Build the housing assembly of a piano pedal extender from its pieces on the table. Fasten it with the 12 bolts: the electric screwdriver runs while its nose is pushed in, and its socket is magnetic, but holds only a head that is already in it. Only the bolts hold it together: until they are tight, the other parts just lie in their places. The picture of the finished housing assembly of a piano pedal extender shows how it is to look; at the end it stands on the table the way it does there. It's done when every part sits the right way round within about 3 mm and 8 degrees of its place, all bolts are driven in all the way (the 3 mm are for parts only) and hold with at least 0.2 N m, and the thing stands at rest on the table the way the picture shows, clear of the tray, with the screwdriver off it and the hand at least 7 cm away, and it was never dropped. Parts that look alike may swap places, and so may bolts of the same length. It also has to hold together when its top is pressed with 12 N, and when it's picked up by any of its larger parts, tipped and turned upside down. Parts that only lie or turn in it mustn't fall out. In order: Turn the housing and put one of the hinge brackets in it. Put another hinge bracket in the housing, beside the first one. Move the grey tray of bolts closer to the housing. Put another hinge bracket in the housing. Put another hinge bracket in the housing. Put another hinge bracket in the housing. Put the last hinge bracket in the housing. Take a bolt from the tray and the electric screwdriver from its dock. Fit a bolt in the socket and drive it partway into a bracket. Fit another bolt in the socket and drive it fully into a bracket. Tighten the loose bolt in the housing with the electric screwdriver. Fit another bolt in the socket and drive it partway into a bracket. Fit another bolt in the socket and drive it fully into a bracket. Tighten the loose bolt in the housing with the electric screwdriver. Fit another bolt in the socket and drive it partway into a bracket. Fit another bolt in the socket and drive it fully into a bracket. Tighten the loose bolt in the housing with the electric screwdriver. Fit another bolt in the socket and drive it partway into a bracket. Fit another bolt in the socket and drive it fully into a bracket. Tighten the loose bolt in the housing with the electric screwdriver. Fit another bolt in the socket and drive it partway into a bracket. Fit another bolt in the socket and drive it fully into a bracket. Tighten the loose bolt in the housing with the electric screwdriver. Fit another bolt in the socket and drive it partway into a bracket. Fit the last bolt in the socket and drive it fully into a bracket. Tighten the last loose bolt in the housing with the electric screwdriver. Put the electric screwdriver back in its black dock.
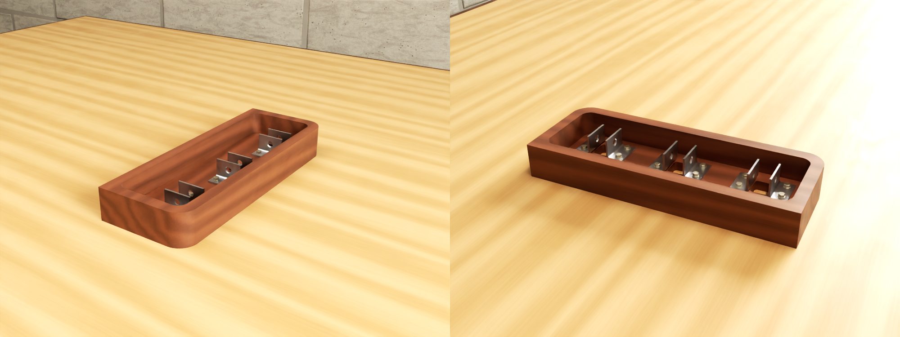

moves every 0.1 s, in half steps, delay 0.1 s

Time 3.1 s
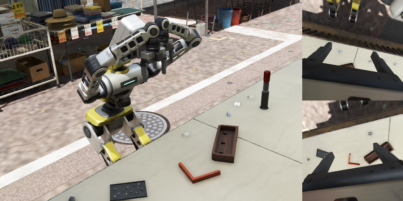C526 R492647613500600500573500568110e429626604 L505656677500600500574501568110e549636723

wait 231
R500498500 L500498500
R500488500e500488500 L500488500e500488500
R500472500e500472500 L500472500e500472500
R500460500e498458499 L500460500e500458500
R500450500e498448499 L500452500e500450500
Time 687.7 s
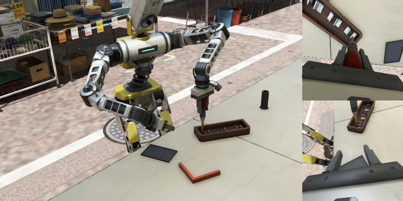C526 R504699589558561554568499427060e418662607 L548697618501600499421500439034e578618679

hold
hold
hold
hold
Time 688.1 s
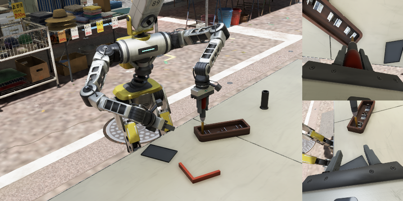C526 R504699589558561554568499427060e418662607 L548697618501600499421500439034e578618679

hold
hold
hold
hold
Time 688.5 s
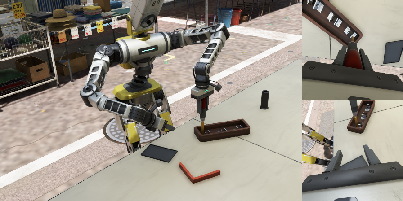C526 R504699589558561554568499427060e418662607 L548697618501600499421500439034e578618679

L501506503
L500500504497500501500
L502498513491500500500
L501500528478500500500
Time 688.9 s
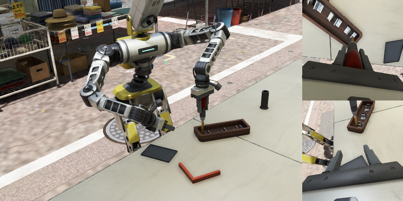C526 R504699589558561554568499427060e418662607 L548697618501600497421499439034e579618679

L502502539469500499500e536474560
L503506542467500498500
L501510541467500498500
L501512541467500498500e540518557
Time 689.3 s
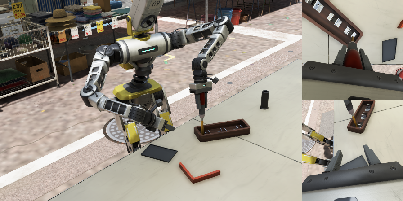C526 R504699589558561554568499427060e418662607 L548698628502595469421482442034e588613694

L499512536470500500500e542542554
L498510530478500500500e535548545
L497506523482502500500
L498500512491500500500
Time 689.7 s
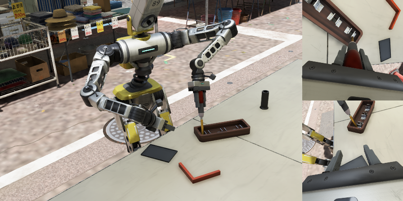C526 R504699589558561554568499427060e418662607 L548700634502588452421472446034e595620703

L500496509496500500500
L499494511
L499496511
L500496504
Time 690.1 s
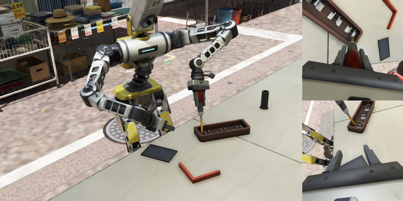C526 R504699589558561554568499427060e418662607 L548700636502586449420470447034e596623707

hold
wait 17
L501492503
L502484505
L506472510501496503500
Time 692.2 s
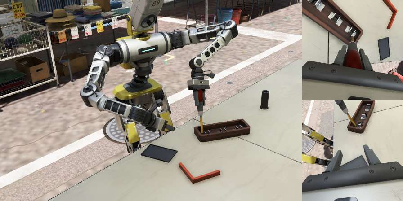C526 R504699589558561554568499427060e418662607 L548699637502586449420470447034e597622708

L514462516503492504500
L534458525505484507500
L555458533507476513500
L573456538509466518500
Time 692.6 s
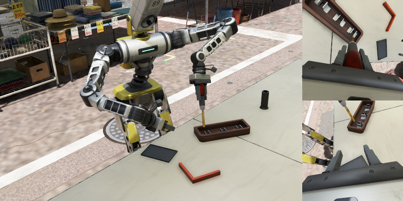C526 R504699589558561554568499427060e418662607 L552692640503587451425469441034e598619716

L583456539512460520500
L587460541514456521500e499510579
L590462540514454521500
L590464543513454518500
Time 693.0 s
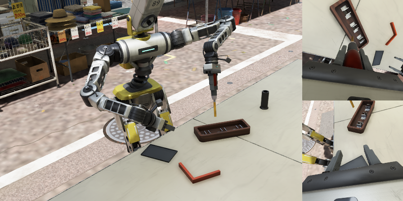C526 R504699589558561554568499427060e418662607 L569682649502591459450466420034e600622735

L592464544514454516500
L594466545515452515500
L596468546515450515500
L597472548516450513500
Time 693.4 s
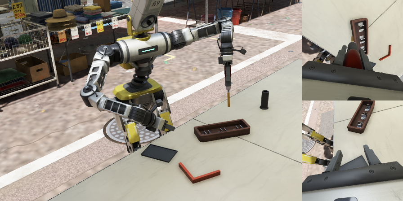C526 R504699589558561554568499427060e418662607 L589675658501595470486470406034e599626746

L597474548515450510500e496498512
L595476548515450510500
L597478547516450508500
L601482549515448506500
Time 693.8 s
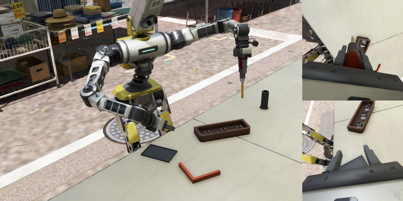C526 R504699589558561554568499427060e418662607 L610669669501598481524481405034e598627749

L601484549516446504500
L602484547516446504500e503476472
L601488544517448502500
L585496540513456500500
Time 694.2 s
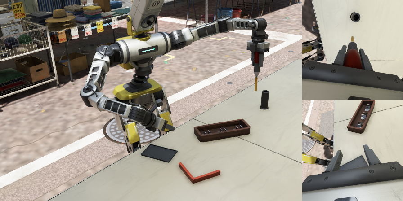C526 R504699589558561554568499427060e418662607 L632666679500600493560494420034e599624746

L563508531512466499500
L538514518508478497500
L519516508504490497500
L506514505
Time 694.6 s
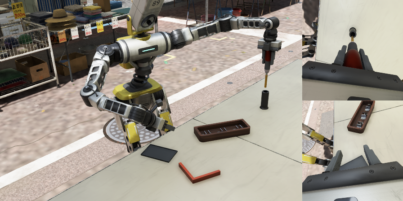C526 R504699589558561554568499427060e418662607 L646667685500600500578500438034e599622740

L501510503501498498500
hold
hold
hold
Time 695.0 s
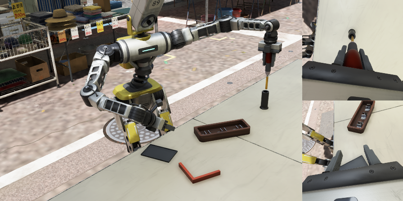C526 R504699589558561554568499427060e418662607 L647670686502600501579499439034e599623740

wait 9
L500500500
L497502501
L497508501
L497512501
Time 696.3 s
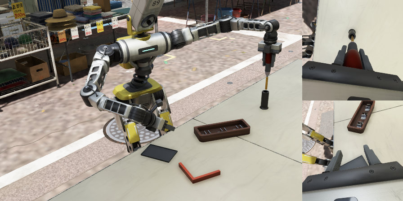C526 R504699589558561554568499427060e418662607 L647671686502600501579499439034e599623740

L497520501
L498530499
L500540500
L499550502
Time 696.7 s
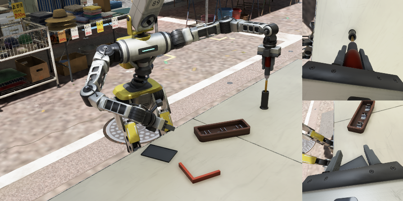C526 R504699589558561554568499427060e418662607 L646678686502600501579500439034e600625741

L499554502
L498556499e502526501
Re496498498 L498554499
L500546500
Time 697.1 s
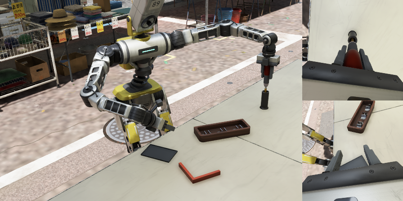C526 R504699589558561554568499427060e418662607 L646689686501600501579500439034e600629742

L500534500
L500526500
L500516500
L500508500
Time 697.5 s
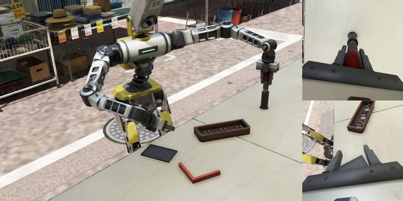C526 R504699589558561554568499427060e418661607 L646697686501600501579500439034e600631741

L500504500
L500500500
hold
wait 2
L498500499500500500532
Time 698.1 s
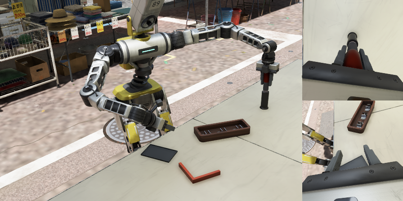C526 R504699589558561554568499427060e418661607 L646698686502600501579500439034e600631741

hold
hold
hold
L502500501
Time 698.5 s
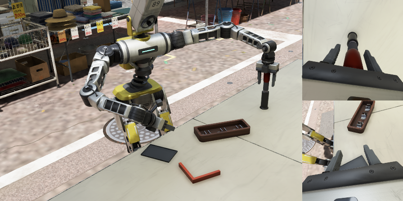C526 R504699589558561554568499427060e418661607 L646698686502600501579499439066e600631741

hold
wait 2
L500498500
L500492500
L500482500
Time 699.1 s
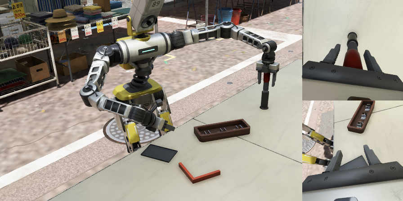C526 R504699589558561554568499427060e418661607 L646698686502600501579500439066e600631741

L497464501
L497448501
L498434499
L500428500
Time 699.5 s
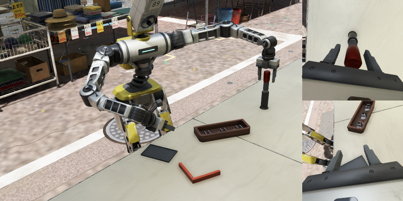C526 R504699589558561554568499427060e418661607 L646688686502600501579499439066e600629742

L500430500
L499440502
L500456500
L501472498
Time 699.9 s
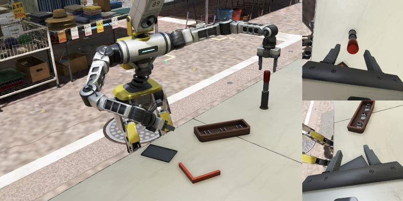C526 R504699589558561554568499427060e418661607 L646675686502600501579499439066e600626742

L500488500
hold
L500500500
hold
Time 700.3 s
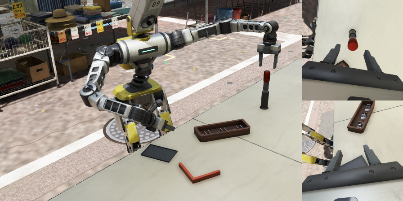C526 R504699589558561554568499427060e418661607 L646672686502600501579500439066e600625741

hold
hold
hold
hold
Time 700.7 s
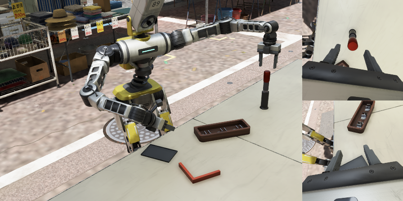C526 R504699589558561554568499427060e418661607 L646672686502600501579500439066e600625741

hold
hold
hold
hold
